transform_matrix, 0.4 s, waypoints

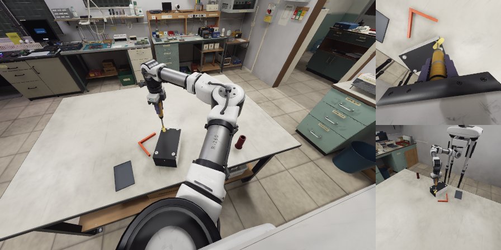R 816 -36 256, 0 -1 -100, 86 -51 0, 30. Base. Head -17 47. Camera 247 -24 712, 66 -20 -73, -29 -96 0
matrix: 0.512 0.859 -0.005 0.816 0.859 -0.512 -0.009 -0.036 -0.010 0.001 -1.000 0.256; gripper: 0.030
base: 0.000 0.000 0.000
head: -0.298 0.813

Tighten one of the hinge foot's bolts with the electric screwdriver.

matrix: 0.513 0.859 -0.005 0.816 0.859 -0.513 -0.009 -0.036 -0.010 0.001 -1.000 0.246; gripper: 0.001
head: -0.296 0.813
